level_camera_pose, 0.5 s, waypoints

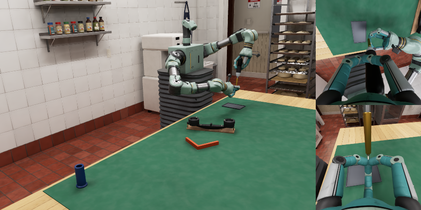R 544 537 1988, 71 34 61, 43 48 -77, 0, tips 0 -9 131, 7 4 131, -7 4 130. L 590 383 2008, -27 95 -15, -16 -20 -97, 31, tips 0 -10 136, -7 -18 142, -41 3 143. Base. Camera 671, -1 30 95, 100 5 0
R636634747571534561543548423000t500500500i500500500m500500500 L648596752473595485484480403031t500500500i500500500m500500500 B500500500

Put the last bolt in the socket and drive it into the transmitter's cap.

Rt500501499i498499498m502499499 L647597752472595485484480403016t500492494i480533473m544498484
